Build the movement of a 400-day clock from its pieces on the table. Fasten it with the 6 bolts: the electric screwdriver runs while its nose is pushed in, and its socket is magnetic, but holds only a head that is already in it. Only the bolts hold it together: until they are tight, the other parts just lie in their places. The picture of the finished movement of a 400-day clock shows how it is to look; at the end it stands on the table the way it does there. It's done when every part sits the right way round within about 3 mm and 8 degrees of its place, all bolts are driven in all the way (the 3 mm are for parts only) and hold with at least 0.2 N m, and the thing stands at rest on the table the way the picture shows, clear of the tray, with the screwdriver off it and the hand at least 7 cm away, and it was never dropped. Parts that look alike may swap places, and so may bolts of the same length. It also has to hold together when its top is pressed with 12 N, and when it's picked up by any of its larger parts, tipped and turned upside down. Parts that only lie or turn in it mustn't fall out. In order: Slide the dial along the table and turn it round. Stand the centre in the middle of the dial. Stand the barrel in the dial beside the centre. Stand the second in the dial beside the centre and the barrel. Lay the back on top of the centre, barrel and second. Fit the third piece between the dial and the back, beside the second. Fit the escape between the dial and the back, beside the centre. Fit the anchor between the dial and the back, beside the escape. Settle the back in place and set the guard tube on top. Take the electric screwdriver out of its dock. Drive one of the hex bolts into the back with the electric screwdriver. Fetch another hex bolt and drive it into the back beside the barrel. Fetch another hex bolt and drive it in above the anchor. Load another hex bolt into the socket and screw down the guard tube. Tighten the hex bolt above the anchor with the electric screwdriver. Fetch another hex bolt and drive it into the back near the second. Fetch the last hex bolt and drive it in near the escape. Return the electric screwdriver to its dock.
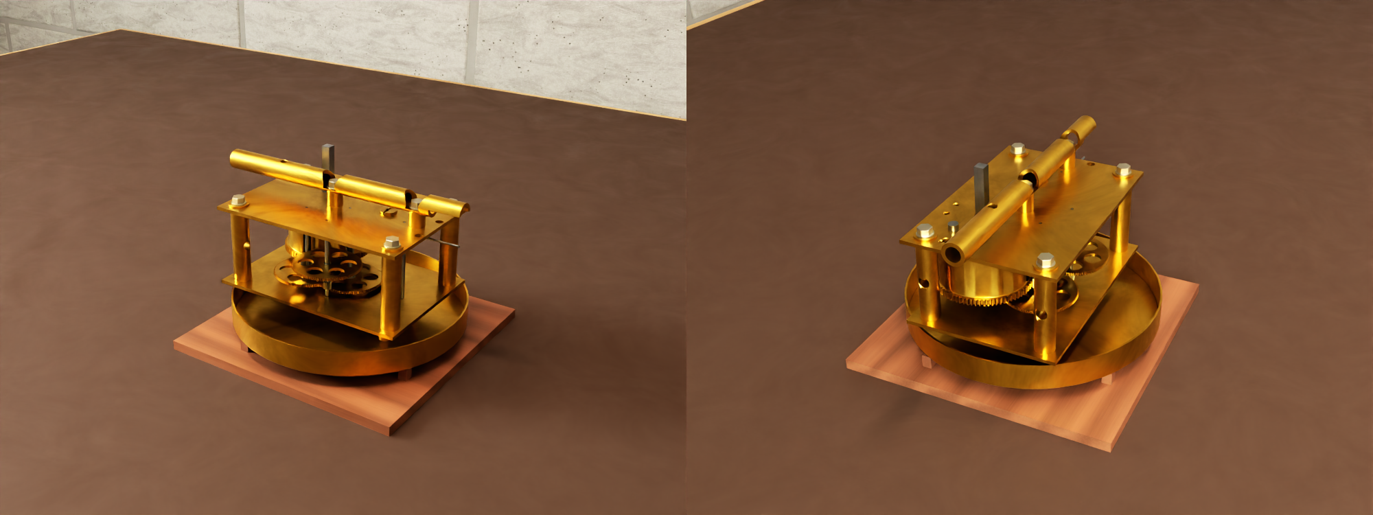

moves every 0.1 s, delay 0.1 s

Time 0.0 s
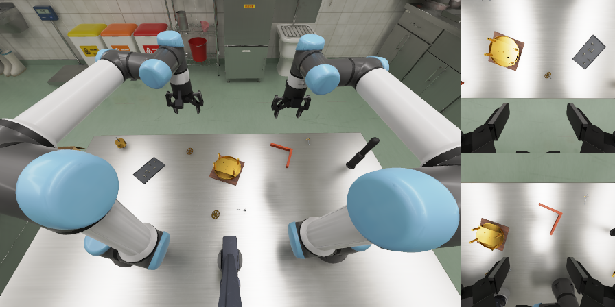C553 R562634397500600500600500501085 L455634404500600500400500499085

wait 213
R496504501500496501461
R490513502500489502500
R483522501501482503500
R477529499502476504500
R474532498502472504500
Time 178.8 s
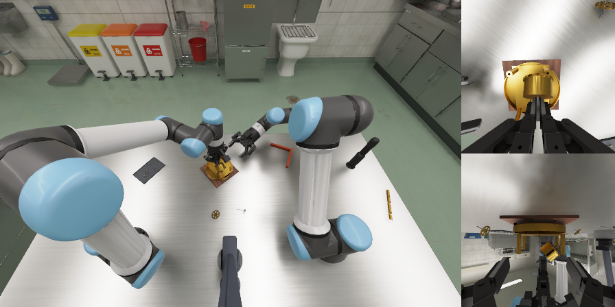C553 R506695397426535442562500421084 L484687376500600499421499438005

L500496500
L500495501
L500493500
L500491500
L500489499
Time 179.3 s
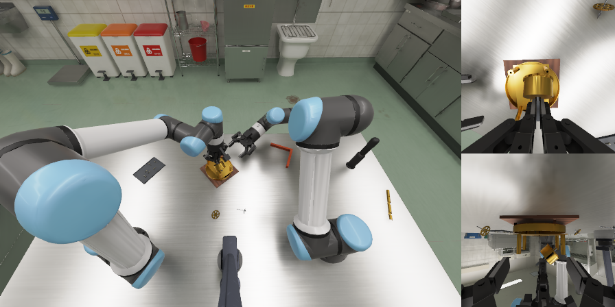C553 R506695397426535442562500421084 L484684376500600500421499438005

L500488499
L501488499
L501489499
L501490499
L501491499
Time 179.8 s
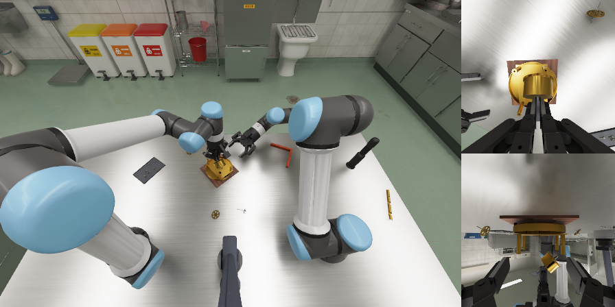C553 R506695397426535442562500421084 L485679375500600500421500438005

hold
L500498500
hold
hold
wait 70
L500501498508500506500
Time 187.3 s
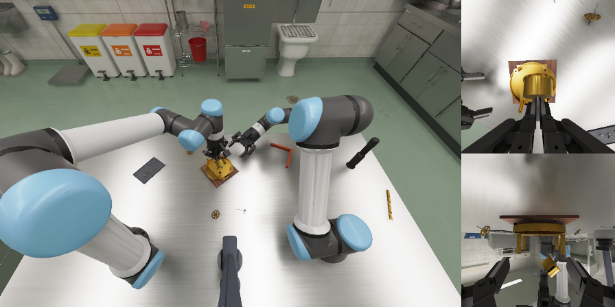C553 R506695397426535442562500421084 L485676375500600500421499438005

L500502495517499514500
L499502494522499518500
L499502494523499519500
L500502494524499519500
L501501493524500519500
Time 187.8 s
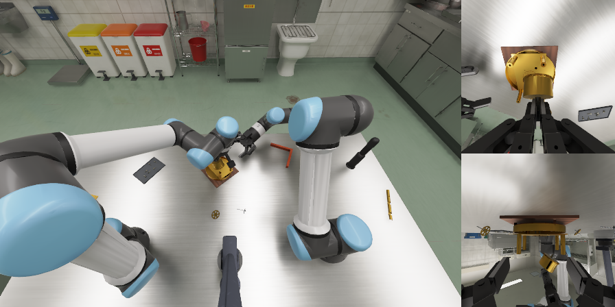C553 R506695397426535442562500421084 L484677373477593527422499437005

L501501493524500519500
L500501493524499519500
L500501496516499513500
L501500498507500505500
hold
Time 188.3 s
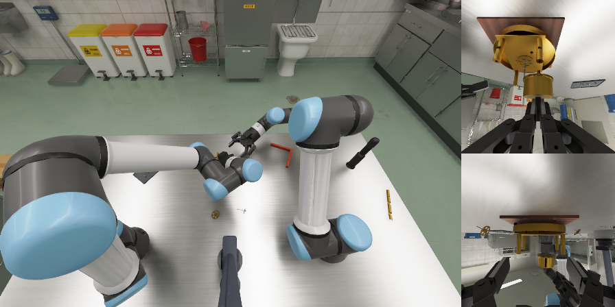C553 R506695397426535442562500421084 L484678370451564559423500436005

hold
hold
L500500500500500501500
hold
hold
hold
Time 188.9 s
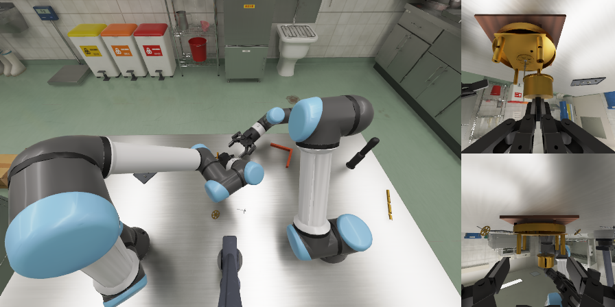C553 R506695397426535442562500421084 L485678370450563560423500436005

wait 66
L500501500
L500503500
L500505500
L500506500
L500506500
L500505501
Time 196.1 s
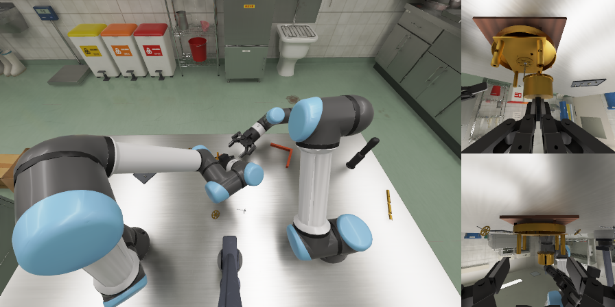C553 R506695397426535442562500421084 L485680370450563559423500436005

L500505501
L500505501
L500505500
L501505500
L501505500
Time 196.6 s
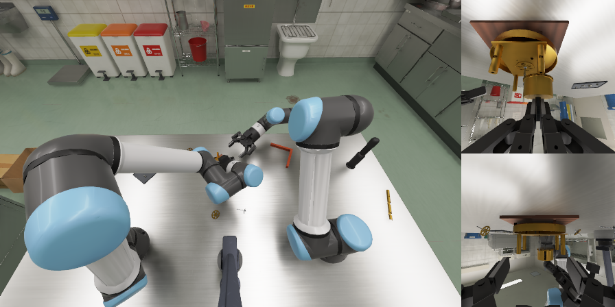C553 R506695397426535442562500421084 L485683370450563559423500436005

L502504500
L503504500
L503504500
L503503500
L503503500
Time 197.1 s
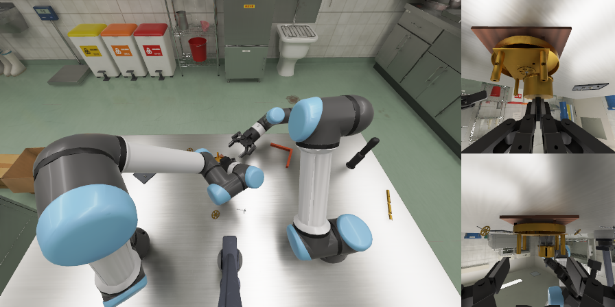C553 R506695397426535442562500421084 L486686370450563559423500436005

L503504500
L503504501
L503504501
L503504500
L503504500
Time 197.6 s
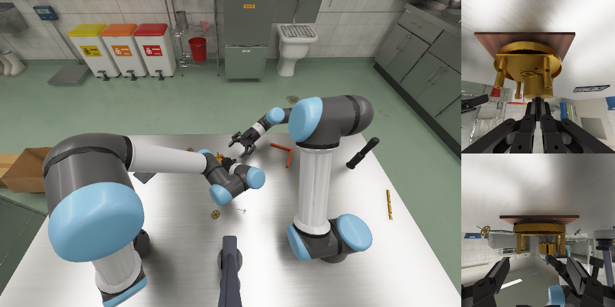C553 R506695397426535442562500421084 L487688370450563559423500436005

L503503500
L502503499
hold
L500500500
hold
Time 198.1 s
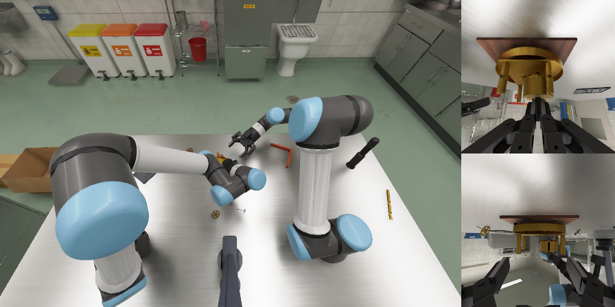C553 R506695397426535442562500421084 L488690370450563560423500436005

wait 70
L500500500501500501500
L501501499502500502500
hold
hold
hold
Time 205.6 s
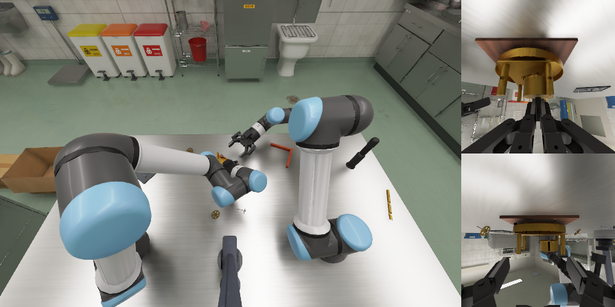C553 R506695397426535442562500421084 L489690370449561561423500436005

hold
hold
hold
hold
hold
hold
hold
hold
hold
hold
hold
hold
hold
hold
hold
hold
hold
hold
hold
hold
hold
hold
L500500501
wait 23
L500501500
L500502500
hold
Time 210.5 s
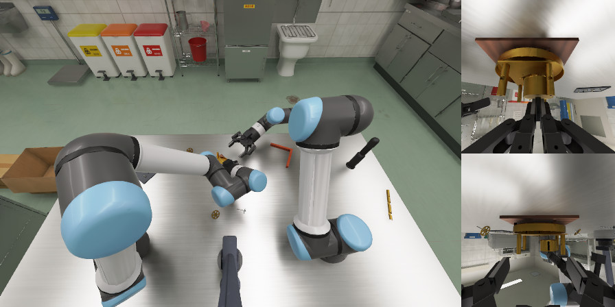C553 R506695397426535442562500421084 L489691370449561561423500436005

L500501500
hold
hold
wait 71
L500500500500500500514
L500500500500500500510
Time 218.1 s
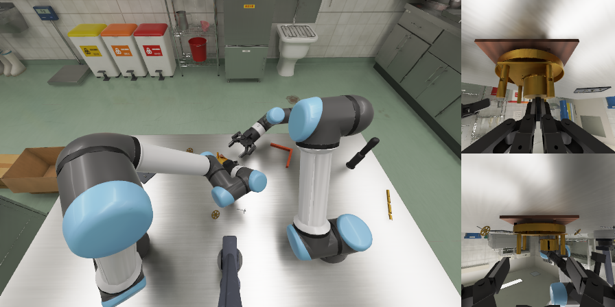C553 R506695397426535442562500421084 L489691370449561561423500436006

hold
hold
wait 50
L500499500
L502491498
L504480495499500500500
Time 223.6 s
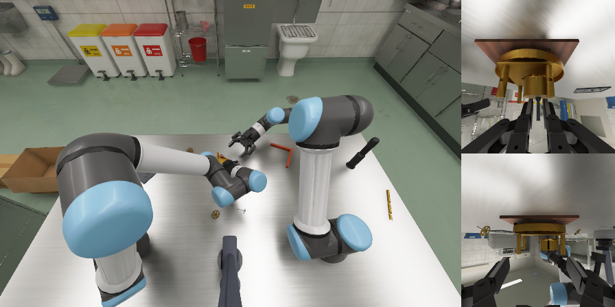C553 R506695397426535442562500421084 L489691370449561561423500436016

L501471498495498500500
L494467504489496501503
L482477516482495500503
L472490526475493499503
L466503531472492496495
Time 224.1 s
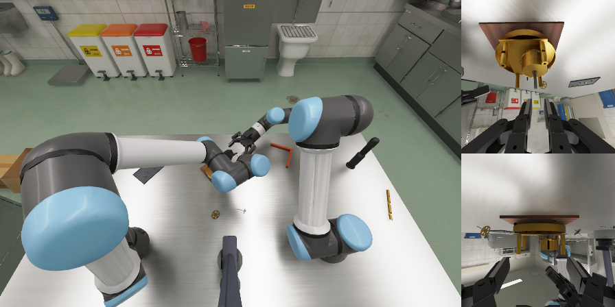C553 R506695397426535442562501421084 L486678372447569549426490434019

L466509530473492493500
L466512529474493490500
L468512527474494487500
L469508526477494484500
L468505526479494482500
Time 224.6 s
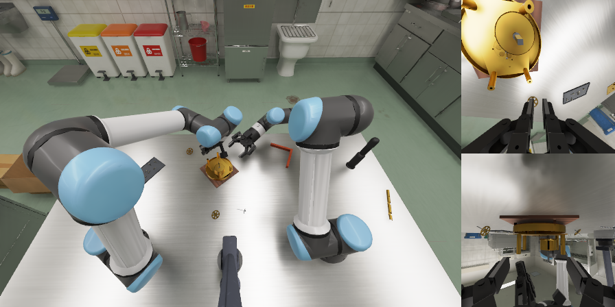C553 R506695397426535442562501421084 L468682388455589502431466436014

L467502528482494479500
L467500529485494476500
L466499531489494474500
L465499534492494474500
L466505532496493475500
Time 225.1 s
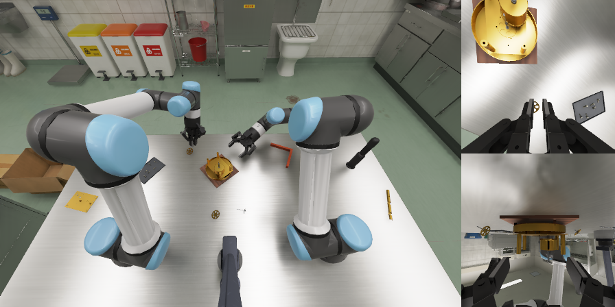C553 R506695397426535442561501421084 L451683403495595470425477438014

L468512528499494477500
L480520515500496485500
L493523503500497492500
L502520496
R500500500 L504515495
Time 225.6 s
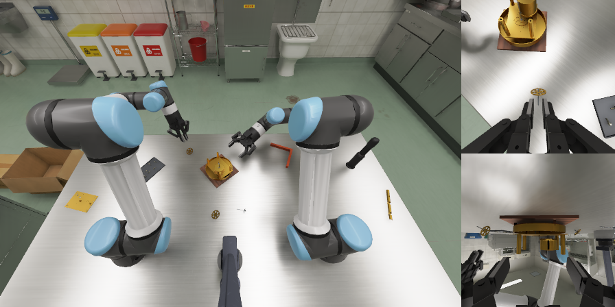C553 R506695397426535442562501421084 L438690415530590467427500432014

L503508497
hold
hold
hold
hold
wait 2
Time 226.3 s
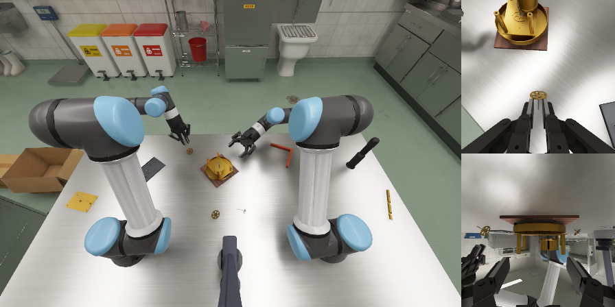C553 R506695397426535442562500421084 L439694413530590467427500432014

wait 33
L500501499
L502507497501500500500
L505514494
L507519492501501500500
L506520492
L505517493
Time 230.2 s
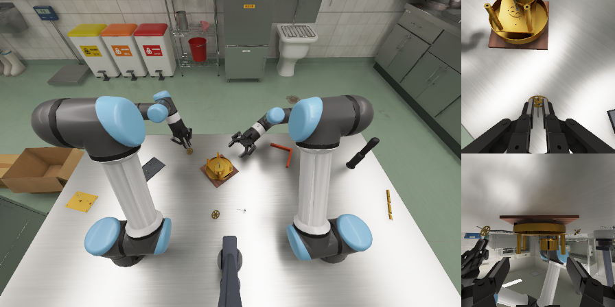C553 R506695397426535442562500421084 L441701411530590468426501433014

L504514495
L503510496501500500500
L503508497
L502505498
L501504498
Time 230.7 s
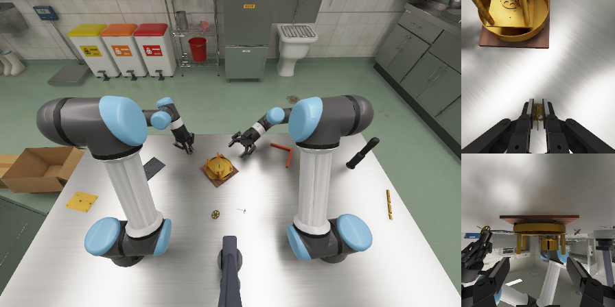C553 R506695397426535442562500421084 L443707408530590469426501433014

L501502499
hold
hold
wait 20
L500500500500500500486
hold
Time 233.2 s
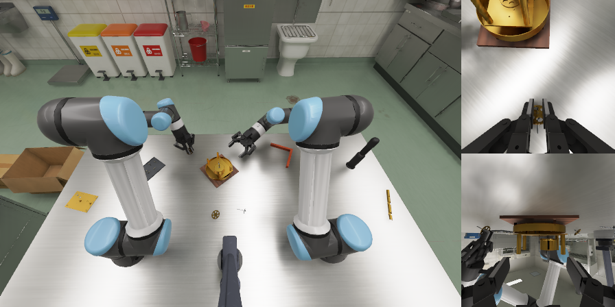C553 R506695397426535442562500421084 L443708408530590469426501433014

hold
hold
hold
hold
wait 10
R498497500503499501460 L500496500
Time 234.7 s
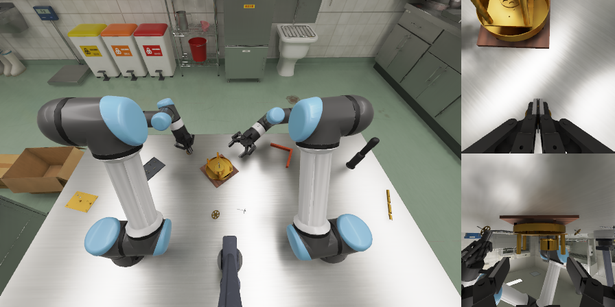C553 R506695397426535442562500421084 L443708408530590469426501433001

R495489502511496504460 L500487500
R491481504519493507460 L501477500501502499500
R490477505523491509460 L504472497502508495500
R489476504524491509470 L507474494503514491500
R489475503525491509500 L510482492505519488500
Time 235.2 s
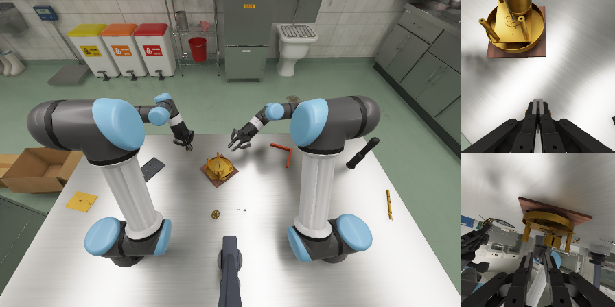C553 R502687398428543445568529433013 L445698407532589469421507439001

R489474503525490509500 L511490490507521486500
R489473504524490509500 L512493490508522485500
R488472503524490508500 L511493491508521485500
R488470502524490508500 L511492490508521484500
R489469501524490508500 L511492490509521484500
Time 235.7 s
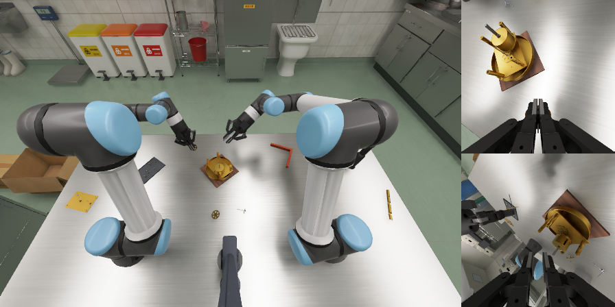C553 R496672400430555455570564469014 L451692402542584466410535476001

R488470499524489508500 L512492490511521484500
R486476496521491507500 L512492491511520484500
R484491494513494505500 L511491491511520485500
R483504492506497502500 L511491491512520485500
R487509494 L511491492513519484500
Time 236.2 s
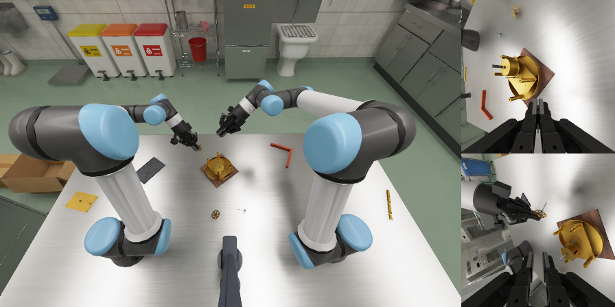C553 R488662398430561463564577504014 L457687397552578465423561520001

R491508496 L511491492513518484500
L510491492513518484500
L510491492515518484500
L510491492515517484500
R500500500 L510491492515516484500
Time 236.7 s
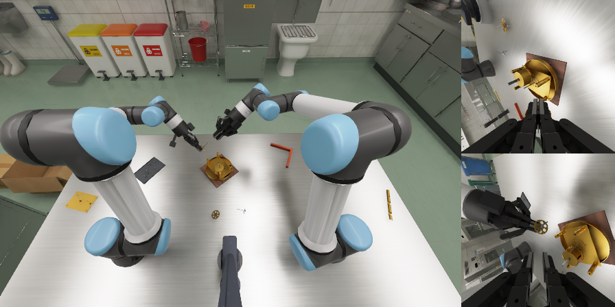C553 R485664397430561464564577505014 L463683392562570465456568559001

L510490493516516484500
L510490493517515485500
L510491493516514485500
L507493495513512488500
L503496498507506494500
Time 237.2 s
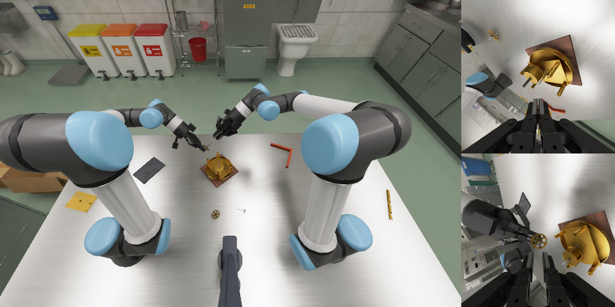C553 R485664397430561464564577505014 L468678388571562466494553585001

hold
hold
hold
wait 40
R499501500499501500500
R496506499494504499500
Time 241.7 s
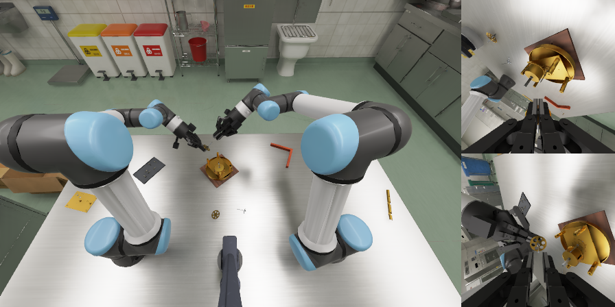C553 R485664397430561464564577504014 L468677388572561466498550587001

R491511497489507498500
R488513495489507498500
R488511495492505499500
R490509495495503500500
R493507495498501500500
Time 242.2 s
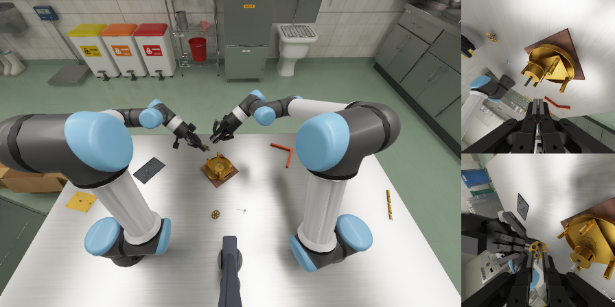C553 R480670395427557462566574486014 L468677388572561466498550587001

R495504497
R496503498
hold
hold
hold
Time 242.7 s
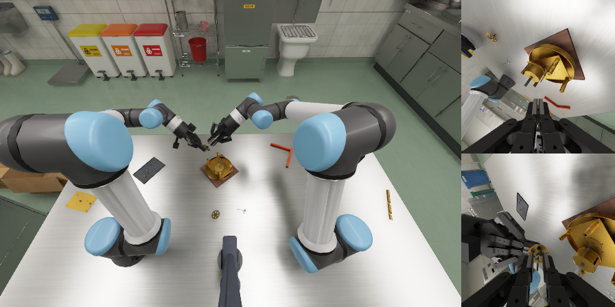C553 R478671394427557461566574485014 L468677388572561466498550587001

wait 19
R500500500500500500485
hold
hold
hold
hold
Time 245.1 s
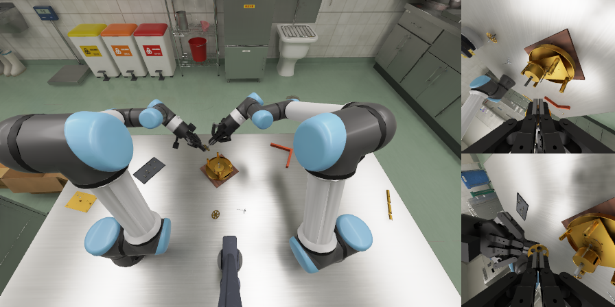C553 R478672394427557461566574485001 L468677388572561466498550587001

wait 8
L500500500500500500514
L500500500500500500508
hold
hold
hold
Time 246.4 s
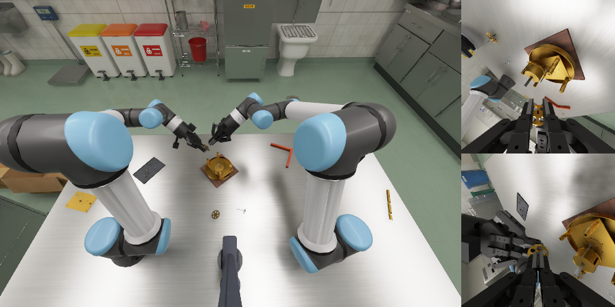C553 R478671394427557462566574485001 L468677388572561466498550587014

hold
hold
hold
hold
hold
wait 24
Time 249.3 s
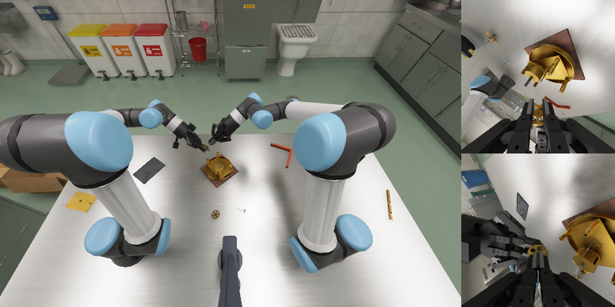C553 R478671394427557461566574485001 L468677388572561466498550587014

hold
hold
hold
hold
hold
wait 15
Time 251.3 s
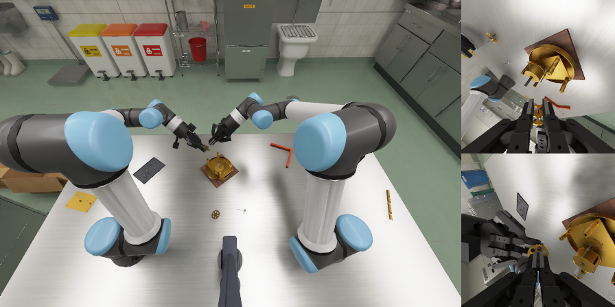C553 R478671394427557461566574485001 L468677388572561466498550587014

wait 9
R500498499500500498500 L498498501
R502491494499502492500 L491492504
R505485488497503484500 L483485507499500500500
R508490483497505477500 L478481512495498501500
R512500482498508472500 L478483514489495504540
R514506484500510472500 L487493512482491507540
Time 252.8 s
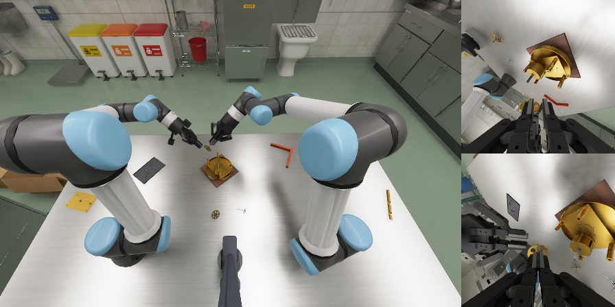C553 R480668389439569462579558479001 L462671391572560466497552585014

R516508489502512473500 L498504509478489509540
R518507492504514473500 L503511506475488510540
R519504495507515474500 L504512505475488510531
R520504498509516476500 L503511506476488511500
R519506500511517478500 L503511505476489512500
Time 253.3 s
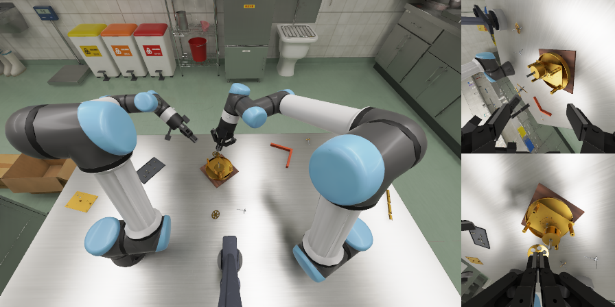C553 R489671383472593477590517460001 L460673396570556456471578555085

R517516502513517481500 L504511504476489512500
R515526503512515484500 L505511504476489512500
R509530502508510490500 L506511504477489513500
R504529500 L505512505477490514500
R501524498 L504512505477490514500
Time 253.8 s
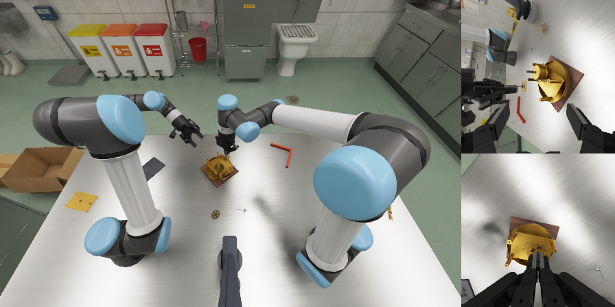C553 R497680384498600499578500437001 L462679398568551446444583508085

R500516499501500500500 L504513504477491514500
R500508500 L505514504477491515500
R500503500 L506514504477491515500
R500500500 L505514503477491516500
L505514503477492516500
